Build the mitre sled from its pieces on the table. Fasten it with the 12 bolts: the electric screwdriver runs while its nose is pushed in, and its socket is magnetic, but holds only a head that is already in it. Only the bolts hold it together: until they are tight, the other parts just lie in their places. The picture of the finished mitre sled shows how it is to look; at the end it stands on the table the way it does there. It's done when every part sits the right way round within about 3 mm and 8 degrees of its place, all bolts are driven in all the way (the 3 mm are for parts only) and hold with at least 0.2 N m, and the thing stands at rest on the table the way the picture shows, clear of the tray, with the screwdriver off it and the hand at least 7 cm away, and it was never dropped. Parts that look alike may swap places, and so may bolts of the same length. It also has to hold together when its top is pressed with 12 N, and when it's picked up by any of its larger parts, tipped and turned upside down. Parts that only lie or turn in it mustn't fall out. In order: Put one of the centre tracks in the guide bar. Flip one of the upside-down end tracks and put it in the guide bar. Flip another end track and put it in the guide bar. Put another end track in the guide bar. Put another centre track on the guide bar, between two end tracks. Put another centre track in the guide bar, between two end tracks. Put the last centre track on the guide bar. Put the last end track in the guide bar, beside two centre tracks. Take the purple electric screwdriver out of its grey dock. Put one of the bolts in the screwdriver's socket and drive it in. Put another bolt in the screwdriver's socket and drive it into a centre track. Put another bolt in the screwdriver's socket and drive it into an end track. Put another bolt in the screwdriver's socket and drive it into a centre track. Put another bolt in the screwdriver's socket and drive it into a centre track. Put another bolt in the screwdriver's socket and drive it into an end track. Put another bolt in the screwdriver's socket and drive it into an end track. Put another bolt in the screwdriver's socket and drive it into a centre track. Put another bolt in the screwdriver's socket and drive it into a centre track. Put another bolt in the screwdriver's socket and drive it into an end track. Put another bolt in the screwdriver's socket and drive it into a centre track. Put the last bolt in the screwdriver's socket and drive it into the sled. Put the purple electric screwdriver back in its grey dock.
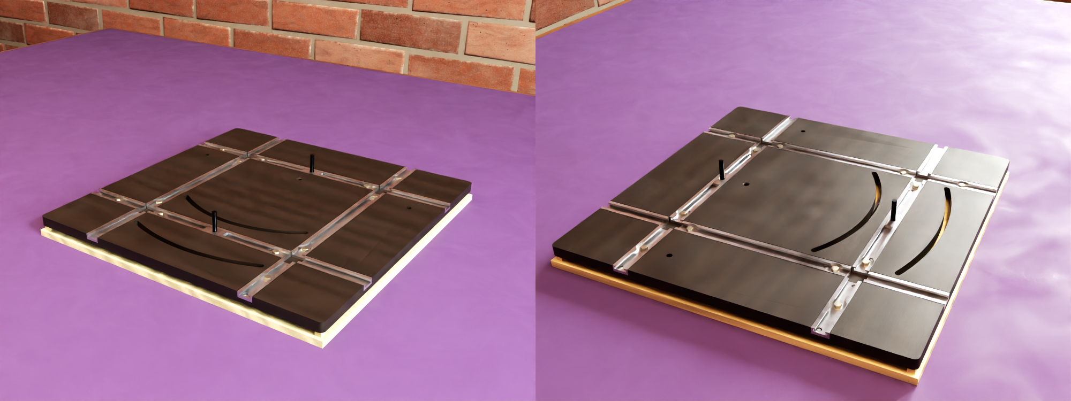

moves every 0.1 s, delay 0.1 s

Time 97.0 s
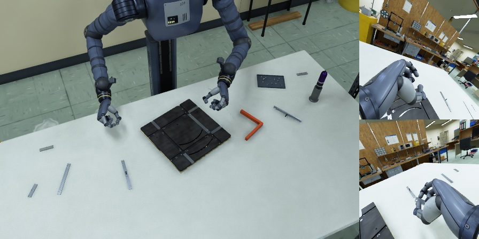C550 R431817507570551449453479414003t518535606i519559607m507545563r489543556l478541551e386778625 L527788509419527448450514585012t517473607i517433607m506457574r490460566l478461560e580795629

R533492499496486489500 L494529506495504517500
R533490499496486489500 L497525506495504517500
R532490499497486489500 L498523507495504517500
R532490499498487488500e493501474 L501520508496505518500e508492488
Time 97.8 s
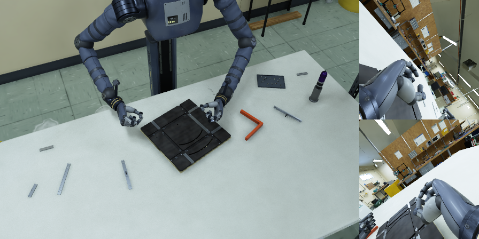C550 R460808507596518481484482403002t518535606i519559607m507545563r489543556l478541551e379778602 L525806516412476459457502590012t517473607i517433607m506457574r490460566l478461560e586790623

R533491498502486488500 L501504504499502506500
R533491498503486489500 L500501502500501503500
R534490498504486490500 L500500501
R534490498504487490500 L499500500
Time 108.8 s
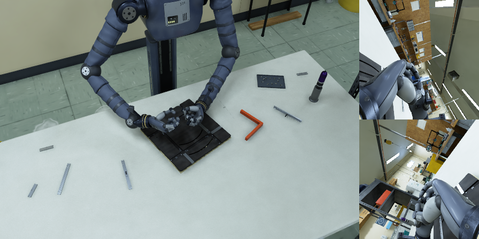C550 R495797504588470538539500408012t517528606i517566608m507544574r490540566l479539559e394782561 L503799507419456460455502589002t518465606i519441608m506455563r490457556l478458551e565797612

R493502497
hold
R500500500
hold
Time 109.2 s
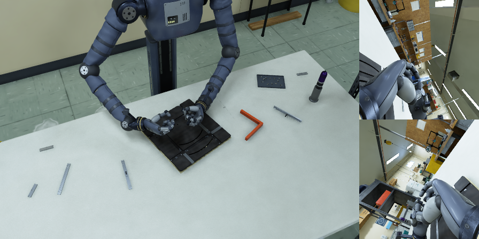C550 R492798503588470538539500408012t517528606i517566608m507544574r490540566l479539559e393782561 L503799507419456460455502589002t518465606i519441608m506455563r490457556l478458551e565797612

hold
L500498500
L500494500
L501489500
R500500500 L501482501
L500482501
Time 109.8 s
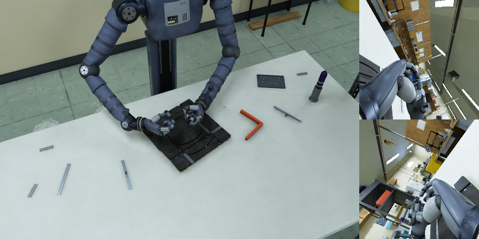C550 R492798503587470538539500408012t517528606i517566608m507544574r490540566l479539559e393782561 L503795507419456460455502589002t518465606i519441608m506455563r490457556l478458551e566797614

L500489501
hold
hold
hold
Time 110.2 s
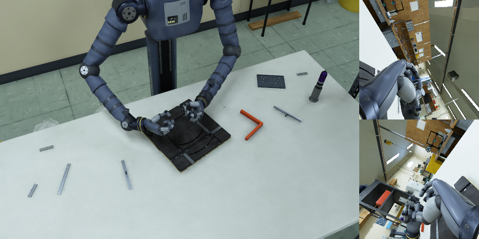C550 R492798503588470538539500408012t517528606i517566608m507544574r490540566l479539559e393782561 L503791507419456460455502589002t518465606i519441608m506455563r490457556l478458551e566797614

hold
R499500500 L498500500 B500500496
R495500500500501500500 L495500499500501500500 B500500489
R490500500501502500500 L490500499500502500500i501506496 B500500481
R486500500501503500500 L487500498500503500500 B500500474
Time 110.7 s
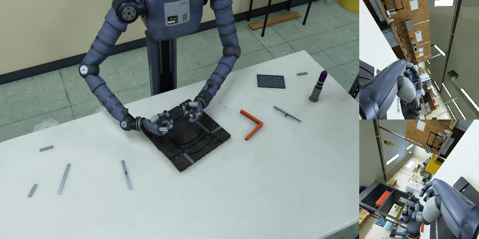C550 R488798503589470535537500407012t517528606i517566608m507544574r490540566l479539559e390781564 L500792506418456463458502591002t518465606i519441608m506455563r490457556l478458551e565797611

R485500501500503500500 L486500499500503500500t500494498 B500500468
R486500501499503499500 L487499499500503500500 B500500462
R488500502500503499500 L488499499500503500500 B500500457
R488499502500503500500 L488500500500503500500i501506497 B500500451
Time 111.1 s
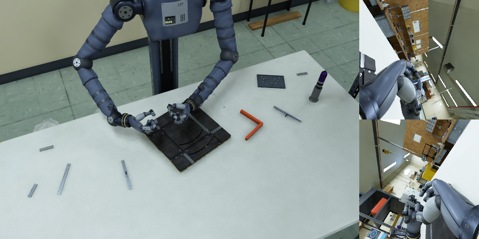C550 R469798504593469522523500403012t517528606i517566608m507544574r490540566l479539559e380780579 L481791506414456475471502596002t518465607i518441607m506455563r490457556l478458551e560796599

R488500503500502500500 L488500501500503500500 B500500445
R488500503500502500500 L488500502500502500500 B500500439
R489500503500503500500 L489499502500502500500 B500500435
R490500504 L490500503500502500500 B500500431
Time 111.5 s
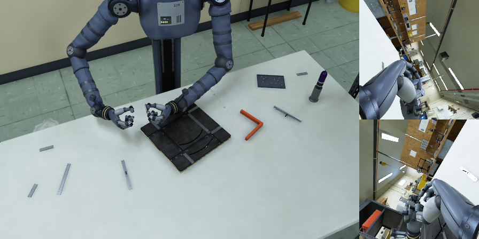C550 R442798510595470502502500400012t517528606i517566608m507544574r490540566l479539559e370778601 L454792509410456494492502600002t518465607i518441607m506455563r490457556l478458551e549796584

R492500504500502500500 L492500502500502500500 B500500427
R493500504500502500500 L492500503500502500500 B500500424
R493500504500502500500 L493499503500502500500 B500500421
R494499504 L494499503 B500500419
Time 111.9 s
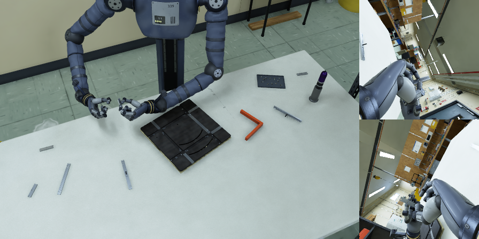C550 R412799524593470478477500403012t517528606i517566608m507544574r490540566l479539559e365777631 L424792521412456516517502598002t518465607i518441607m506455563r490457556l478458551e534795570

R496499504500501500500e502501506 L496500503500501500500 B500500417
R497500504 L497500503 B500500416
R498500503500501499500 L498500502500501500500 B500500415
L498500502 B500500415
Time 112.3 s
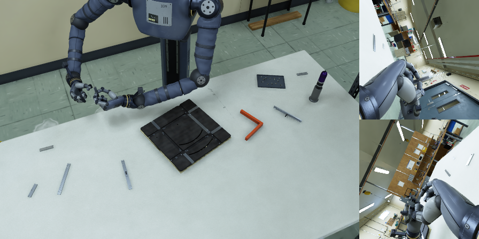C550 R386798547583470454452500412012t517528606i517566608m507544574r490540566l479539559e369777663 L396791541419456539543502590002t518465607i518441607m506455563r490457556l478458551e515795559

R500500501 B500500415
R500500500 B500500417
R501500499 L501500499 B500500418
R502500497 L502499497 B500500420
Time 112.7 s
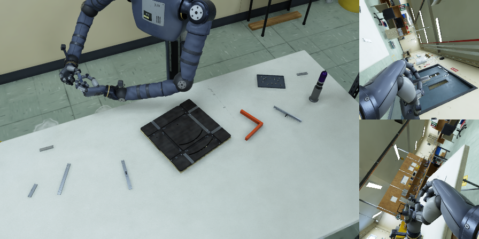C550 R367798575569469434431500428012t517528606i517566608m507544574r490540566l479539559e380778690 L375792566432456558565502576002t518465607i518441607m506455563r490457556l478458551e496795554

R502500496500499500500 L503499496500499500500 B500500423
R502500495 L503500495 B500500427
R502499494500499501500 L503501495500498500500 B500500431
R502499493500498501500 L503500493 B500500435
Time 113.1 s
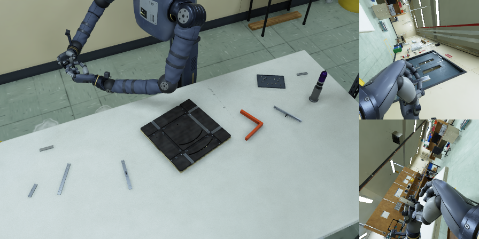C550 R357798601553469421417500444012t517528606i517566608m507544574r490540566l479539559e395778711 L363792591446456572580502561002t518465607i518441607m506455563r490457556l478458551e479795552

R502500492500498500500 L503500492500498500500 B500500439
R502500491500498499500 L503500491500498500500 B500500444
R502500490500498500500 L503500491500498500500 B500500450
R501500489500498500500 L503499490500498500500t500494497 B500500456
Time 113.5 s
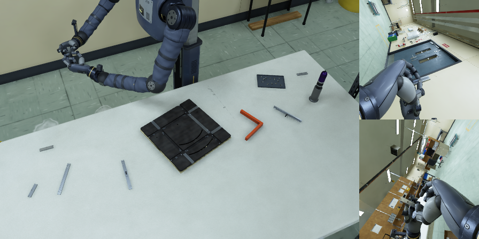C550 R354798621541469414410500457012t517528606i517566608m507544574r490540566l479539559e407779723 L358792610458456579588502548002t518465607i518441607m506455563r490457556l478458551e467796553

R501499487500497500500 L503500489500497500500 B500500462
R500499487500497500500 L502500488500497500500 B500500468
R500500487500497500500 L502500487500497500500 B500500475
R501501487501497500500 L502500487500497500500 B500500482
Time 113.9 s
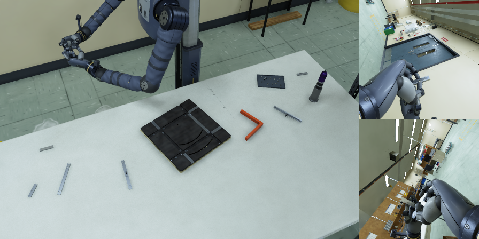C550 R353798630534469411407500464012t517528606i517566608m507544574r490540566l479539559e414780727 L357791619463456582591502542002t518465607i518441607m506455563r490457556l478458551e462796553

R500499486500497500500 L502500486500497500500 B500500488
R500499486500497500500 L502499486500497500500
R500500486 L502500487500497500500 B507500499
R500501489500498500500 L502500490 B521500501
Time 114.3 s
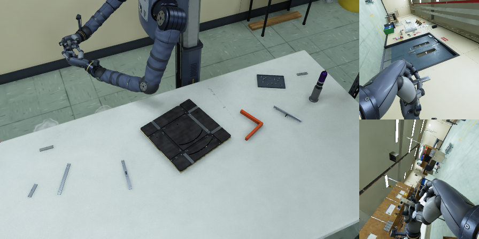C550 R353798628536469412407500462012t517528606i517566608m507544574r490540566l479539559e412782724 L357791617462456581590502543002t518465607i518441607m506455563r490457556l478458551e463797551

R498501492 L499501492501499500500 B536500501
R495502494 L495503494 B548500501
L496503497500500500500 B555500500
B556500500
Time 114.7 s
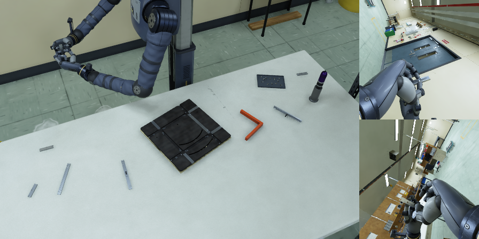C550 R338798619537469413408500461012t517528606i517566608m507544574r490540566l479539559e394782715 L342791607460456580589501545002t518465607i518441607m506455563r490457556l478458551e446797543

R501500501 B552500500
B543500500
B530500500
B514500500
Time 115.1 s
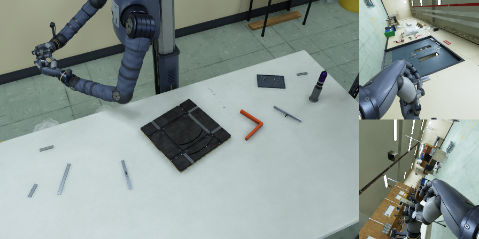C550 R318799610537469412408500461012t517528606i517566608m507544574r490540566l479539559e376782708 L322792599461456581590502545002t518465607i518441607m506455563r490457556l478458551e429797535

R504497501500499501500 B503500503
R504497498 L505497499500499500500 B499500508
R502499493500499500500 L503498494500498500500 B499500515
R499501488500498499500 L500501488500497500500 B500500522
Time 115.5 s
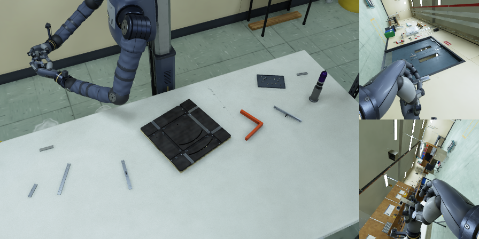C550 R318798607540469414409499459012t517528606i517566608m507544574r490540566l479539559e373782705 L322791596459456580588502547002t518465607i518441607m506455563r490457556l478458551e431797535

R499501485500497500500 L501502486500497500500 B500500529
R501500485500497500500 L503500486500497500500 B500500535
R504499487501497500500 L505499487500497500500 B500500541
R504499488501497500500 L505499489500497500500 B500500547
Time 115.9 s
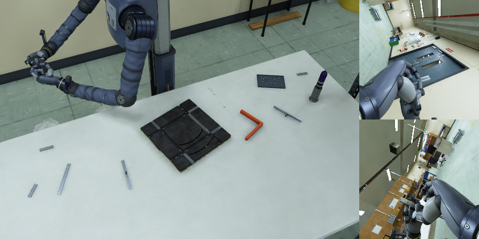C550 R320798589551469420415500447012t517528606i517566608m507544574r490540566l479539559e362783693 L326791579448456573581502558002t518465607i518441607m506455563r490457556l478458551e443798532

R503500487500497500500 L504500489500497500500 B500500552
R503500488500497500500 L504500489501497500500 B500500557
R503500489500498500500 L505500490 B500500562
R504500490500498500500 L506500491500498501500 B500500567
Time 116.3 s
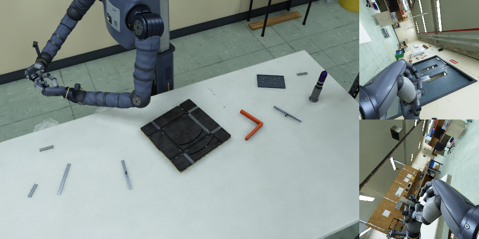C550 R328798564566469432428500430012t517528606i517566608m507544574r490540566l479539559e349784674 L336792555434456561568501574002t518465607i518441607m506455563r490457556l478458551e461798532

R505499491500498500500 L506499491500497501500 B500500571
R505500492500498500500 L506500493500498500500 B500500574
R505500493500498500500 L506500495500498500500 B500500577
R504500494 L505500495 B500500580
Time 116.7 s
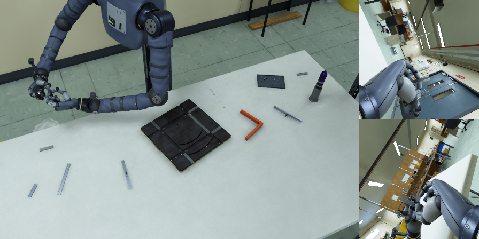C550 R345798536581469450447500415012t517528606i517566608m507544574r490540566l479539559e339785647 L355791529422456543547502588002t518465606i518441607m506455563r490457556l478458551e482798538

R504500495500499500500 L505500496500499500500 B500500582
R504499496 L504499497500499500500 B500500584
R503499497500499501500 L503500498 B500500585
R503500499 L503500498500499500500 B500500585
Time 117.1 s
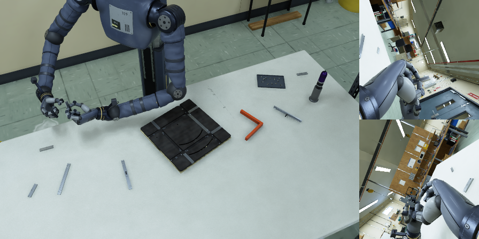C550 R371798512591469473472500404012t517528606i517566608m507544574r490540566l479539559e336785617 L382791508413456521522502597002t518465606i518441607m506455563r490457556l478458551e502798549

R502500500 B500500585
B500500584
L499499501 B500500583
R498500501 L498499501 B500500581
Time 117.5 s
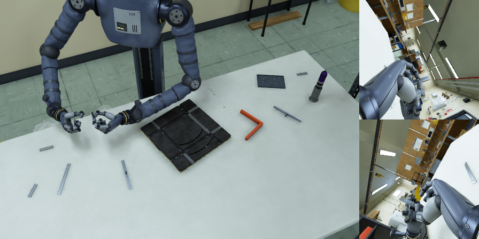C550 R400798496595470498497500400012t517528606i517566608m507544574r490540566l479539559e339785589 L412792495410456497496502600002t518465606i518441607m506455563r490457556l478458551e518798566

R497500501 L497500501500501500500 B500500579
R495500501500501500500 L496500501 B500500576
R495500502 L495500501500501500500 B500500572
R494499502500502500500 L494500501500501500500 B500500568
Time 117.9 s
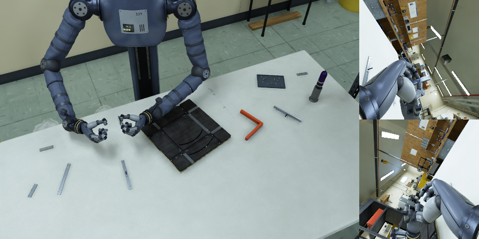C550 R429798488593470519520500402012t517528606i517566608m507544574r490540566l479539559e348785565 L441792490413456477474502596002t518465606i518441607m506455563r490457556l478458551e527798582

R492499501 L493499501500502500500 B500500564
R491500501500502500500 L492499500500502500500 B500500560
R491500501501502500500 L491500499500502500500t501494497 B500500555
R490500501500502500500 L490500499500502500500i501505498 B500500549
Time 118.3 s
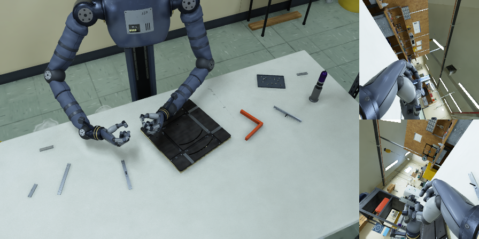C550 R450798487589470534536500407012t517528606i517566608m507544574r490540566l479539559e357784550 L462791491418456463458502591001t518465606i518441607m506455563r490457556l478458551e531798596

R489500500500502500500 L489500499500502500500 B500500543
R488500500500503500500 L488500498500503500500 B500500537
R487500500500503500500 L488500498500503500500i501506497 B500500531
R487500499500503500500 L488500498500503500500 B500500524
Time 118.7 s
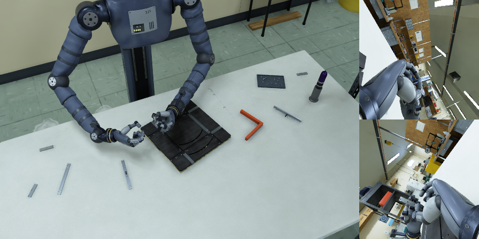C550 R462798488586470542544500410012t517528606i517566608m507544574r490540566l479539559e361783542 L473791492422456457451502587001t518465606i518441608m506455563r490457556l478458551e532798602

R487500499500503499500 L487500498500503500500t500494497 B500500517
R486499499500503499500 L487499497500503500500 B500500511
R486500499500503500500 L487500497500503499500
R487500499500503500500 L488500497500503499500
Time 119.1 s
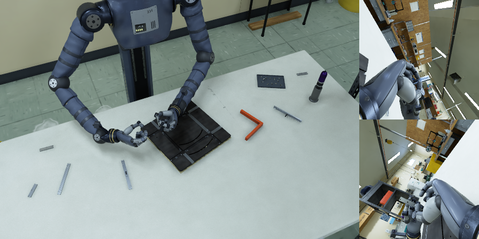C550 R462798488585469542544500410012t517528606i517566608m507544574r490540566l479539559e361782541 L473791493422456456450502587001t518465606i518441608m506455563r490457556l478458551e531797602

R489500500500502500500 L490500498500502500500
R493500500500501500500 L494500499
L497500500
hold
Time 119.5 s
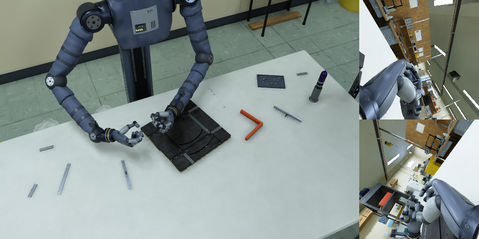C550 R458798488587469540542500409012t517528606i517566608m507544574r490540566l479539559e358781543 L470792492421456458453502588001t518465606i518441608m506455563r490457556l478458551e530797601

hold
hold
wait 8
R499498499499500500500t500499500i500501500 L500500500501500499500
R497495496498501502500 L501500500503500498500
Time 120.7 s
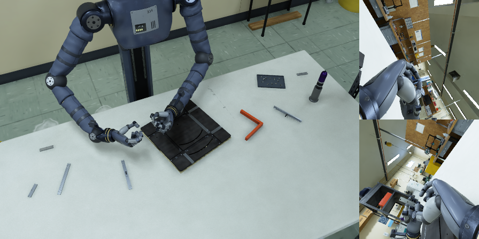C550 R458798487587470540542499409012t517528606i517566608m507544574r490540566l479539559e358781543 L469792492420457458453502588001t518465606i518441608m506455563r490457556l478458551e530797601

R494489492495502504500 L504500500505499496500
R490482488491503506500 L507501498509499492500
R486476483488503508500 L509503495512500489500
R485473480487504509500 L511504492513500488500
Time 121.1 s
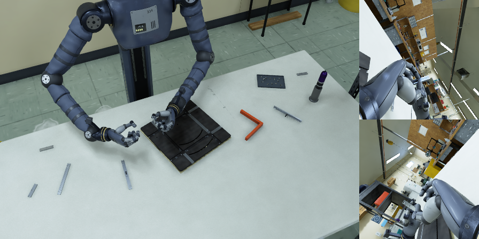C550 R454791482590482539539492408013t517527606i517567608m507544574r490540566l479539559e353776540 L472793491417471453452496588001t518465606i518441608m506455563r490457556l478458551e532798605

R485471480487504509500 L513506489513500487500
R485472480486504509500 L515507487512501486500
R485473480486505509500 L516508485511502486500
R487474481488505509500 L516509484511502485500
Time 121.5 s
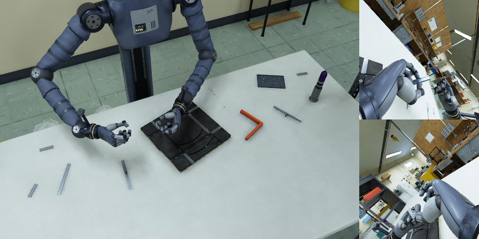C550 R448780473594502535534478409013t517527606i517567608m507544574r490540566l479539559e347765537 L478797485413497451452490587001t517464606i518441608m506455563r490457556l478458551e536796604

R489478484490503508500 L516511484511502485500
R492485489493502506500 L516512484511502485500
R495491493496502503500 L515513484510502484500
R498496497498501501500 L514514485510502484500
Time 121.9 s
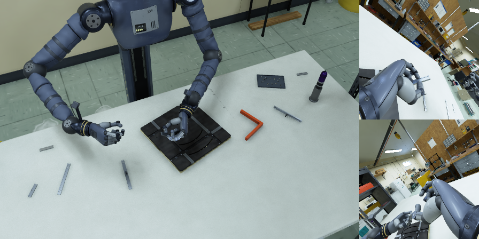C550 R444774468594515530533471410013t517527606i517567608m507544574r490540566l479539559e343758535 L485803478414524456452487587001t517464606i518441608m506455563r490457556l478458551e541791596

L513514486510502484500
L513514488509501484500
L512514490508501484500
L511514491508501483500
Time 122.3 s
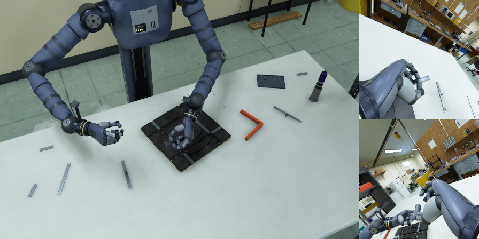C550 R444773467594515530533470411013t517527606i517567608m507544574r490540566l479539559e343758535 L491810473422549463450486586001t517464606i518441608m506455563r490457556l478458551e544786588

L510514492508500483500
L508514494508499483500e498490483
L506514496508499482500
L504514499508499482500
